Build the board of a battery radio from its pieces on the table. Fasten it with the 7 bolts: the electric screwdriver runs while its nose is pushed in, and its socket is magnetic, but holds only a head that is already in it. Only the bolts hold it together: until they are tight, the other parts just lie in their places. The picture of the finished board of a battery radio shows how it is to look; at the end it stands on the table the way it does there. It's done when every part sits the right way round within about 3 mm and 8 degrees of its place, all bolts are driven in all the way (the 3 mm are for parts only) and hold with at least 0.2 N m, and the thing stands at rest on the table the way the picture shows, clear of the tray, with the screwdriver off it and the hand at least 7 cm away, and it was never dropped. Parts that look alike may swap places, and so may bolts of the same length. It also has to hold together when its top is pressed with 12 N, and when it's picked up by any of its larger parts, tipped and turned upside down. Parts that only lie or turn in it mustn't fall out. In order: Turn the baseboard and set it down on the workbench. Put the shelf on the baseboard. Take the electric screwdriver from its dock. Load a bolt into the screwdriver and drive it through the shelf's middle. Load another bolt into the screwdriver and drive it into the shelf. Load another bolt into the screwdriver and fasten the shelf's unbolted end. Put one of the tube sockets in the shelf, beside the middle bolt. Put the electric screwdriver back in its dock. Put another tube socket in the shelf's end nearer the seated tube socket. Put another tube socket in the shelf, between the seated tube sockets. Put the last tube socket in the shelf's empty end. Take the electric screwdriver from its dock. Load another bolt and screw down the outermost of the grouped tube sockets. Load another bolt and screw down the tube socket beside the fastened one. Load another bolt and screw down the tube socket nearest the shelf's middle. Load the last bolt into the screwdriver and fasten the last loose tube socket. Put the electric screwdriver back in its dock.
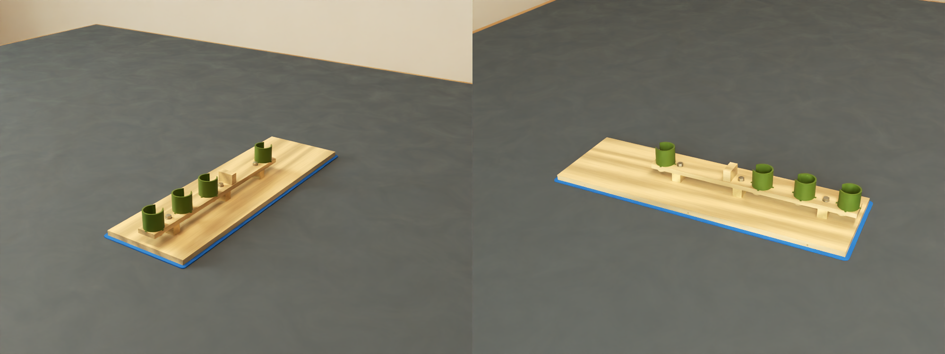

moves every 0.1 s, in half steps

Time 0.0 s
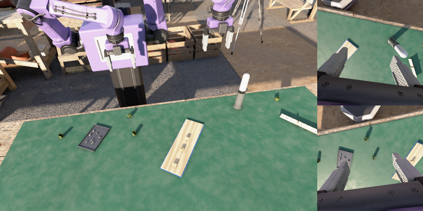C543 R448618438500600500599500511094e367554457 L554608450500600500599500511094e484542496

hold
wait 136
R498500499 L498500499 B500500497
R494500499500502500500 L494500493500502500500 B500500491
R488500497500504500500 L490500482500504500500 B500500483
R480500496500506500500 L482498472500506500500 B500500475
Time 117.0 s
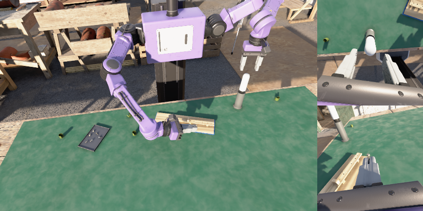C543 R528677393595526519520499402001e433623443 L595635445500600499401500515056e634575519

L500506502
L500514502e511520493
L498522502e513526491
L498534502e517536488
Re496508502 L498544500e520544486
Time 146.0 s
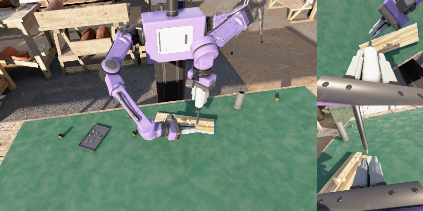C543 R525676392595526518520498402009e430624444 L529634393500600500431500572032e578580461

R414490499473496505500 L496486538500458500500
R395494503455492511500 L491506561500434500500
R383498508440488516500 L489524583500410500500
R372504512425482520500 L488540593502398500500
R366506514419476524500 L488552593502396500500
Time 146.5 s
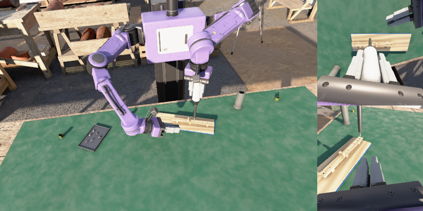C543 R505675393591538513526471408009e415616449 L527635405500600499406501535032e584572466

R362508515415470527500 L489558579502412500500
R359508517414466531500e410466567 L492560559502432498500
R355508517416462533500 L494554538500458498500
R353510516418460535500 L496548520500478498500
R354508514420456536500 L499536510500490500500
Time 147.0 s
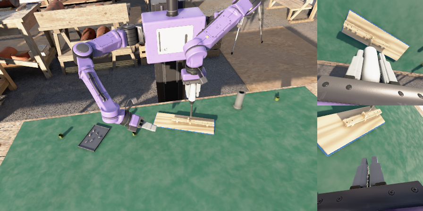C543 R477677396579561502552434445009e397609462 L525647417501600500400501490032e584567470

R355508517424452538500 L502524504
R355508517427448540500 L502514502
R355508519431444543500
R353508518435442545500
R353508516437440548500
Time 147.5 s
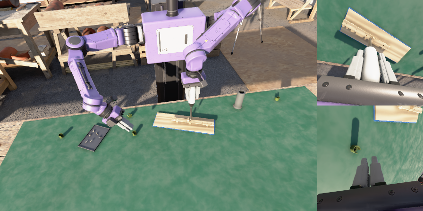C543 R449679399562578491579438503009e386608478 L525651417501600500401501488032e584568469

R353506516440438550500
R353506516444436552500
R360506515452438551500
R368508514459440548500
R386512512467448543500
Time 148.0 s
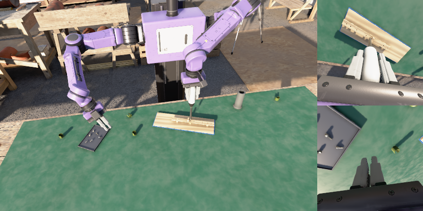C543 R421680402540590481580476554009e379611492 L525651417501600500401501489032e584568469

R404518510474456537500
R429522506481468530500
R451528505488478521500
R472528503
R486528502497494506500
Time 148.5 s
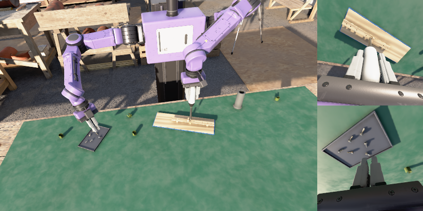C543 R406684404527593476568499573009e378613497 L525651417501600500401501489032e584568469

R494522501
R498516500
R500510500
hold
hold
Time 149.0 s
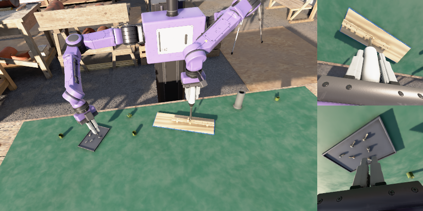C543 R406688404526593476567500574009e378613497 L525651417501600500401501489032e584568469

hold
hold
hold
hold
hold
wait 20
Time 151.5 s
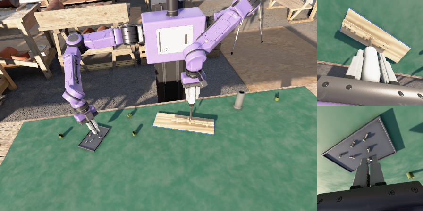C543 R406688404526593476567500574009e378613496 L525651417501600500401501489032e584568469

hold
hold
hold
hold
hold
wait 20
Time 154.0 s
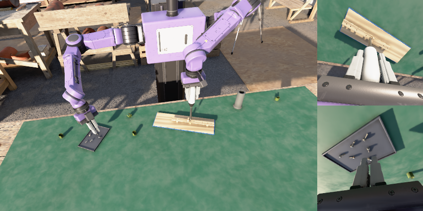C543 R406688404526593476567500574009e378613496 L525651417501600500401501489032e584568469

hold
hold
hold
hold
hold
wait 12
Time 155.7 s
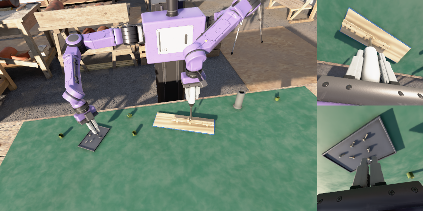C543 R406688404526593476567500574009e378613496 L525651417501600500401501489032e584568469

hold
hold
hold
hold
hold
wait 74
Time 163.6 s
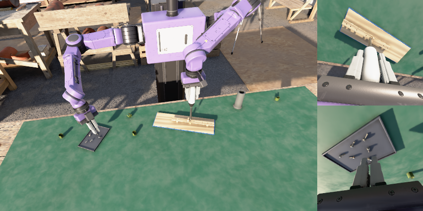C543 R406688404526593476567500574009e378613496 L525651417501600500401501489032e584568469

hold
hold
hold
hold
hold
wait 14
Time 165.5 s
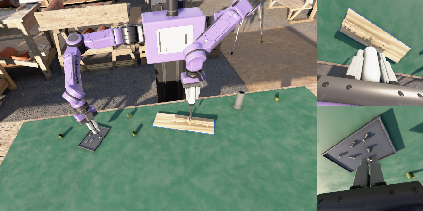C543 R406688404526593476567500574009e378613496 L525651417501600500401501489032e584568469

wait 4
R500502500
R500504500500502500500 L500502500
R500510500500504500500 L500506500
R502516500500508500500 L502510500
R502520500500508500500 L502510500
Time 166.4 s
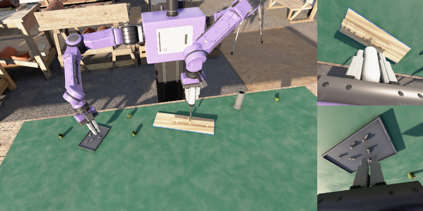C543 R406689404526593475569500573009e378613496 L525651417501600500401501488032e584569469

R502522500 L502510500
R500520500500504500500 L500510500
R500518502 L500508502
R500514502 L498508502
R500510500
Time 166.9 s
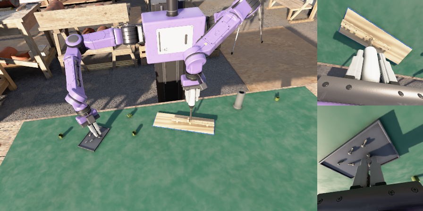C543 R406693404525593475571500570009e379613495 L525654417501600500401501489032e584570468

R500506500 L500502502
hold
R500502500500500500503
R500502500500500500503
R500502500500500500503
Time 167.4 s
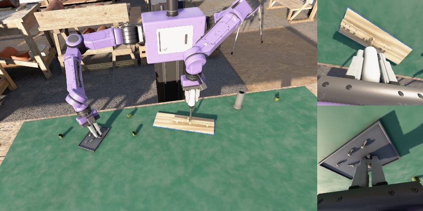C543 R406694404525593474571500570012e379613495 L525654417501600500401501489032e584570468

R500502500500500500495
hold
hold
R500502500500500500495
hold
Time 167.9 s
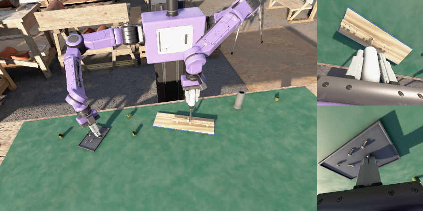C543 R406694403525593474571500570001e379613495 L525654417501600500401501489032e584570468

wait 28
L500500500
L500504500
L500506500
L500508500
L500510500
L500510500
L500510498
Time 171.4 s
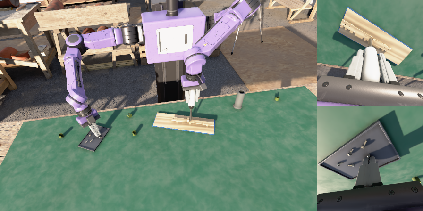C543 R406694404525593474571500570001e379613495 L525655417501600500401501489032e584570468

hold
R500502500 L502508500
L502508502
L500508502
L498508502
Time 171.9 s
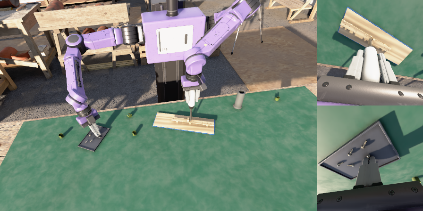C543 R406694404525593474571500570001e379613495 L525655417500600500401500489032e584570468

L498508500
L498508498
L502508498
L502508500
L502508502
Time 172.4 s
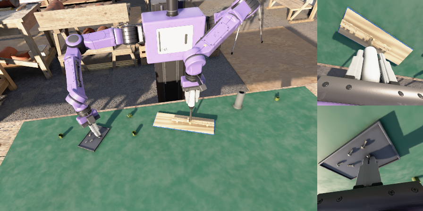C543 R406694404525593474571500570001e379613495 L525655417501600500401501488032e584570468

L500508502
L498508502
L498508500
hold
L502508498
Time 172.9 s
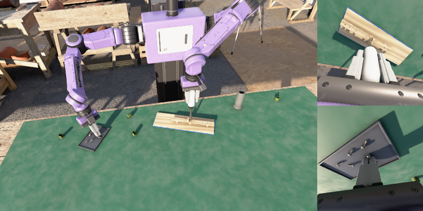C543 R406694404525593474571500570001e379613495 L525655417501600500401501488032e584570468

L502510500
hold
L500510502
hold
L498508500
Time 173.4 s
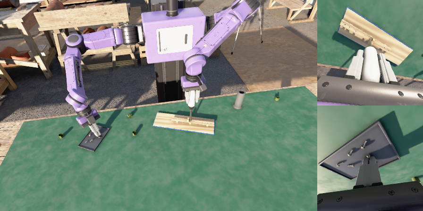C543 R406694404525593474571500570001e379613495 L525656417501600500401501488032e584570468

hold
L500508498
hold
L500510500
hold
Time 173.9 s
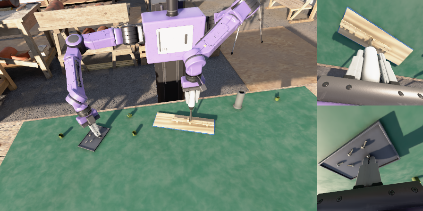C543 R406694404525593474571500570001e379613495 L525656417501600500401501489032e584570467

hold
hold
hold
hold
hold
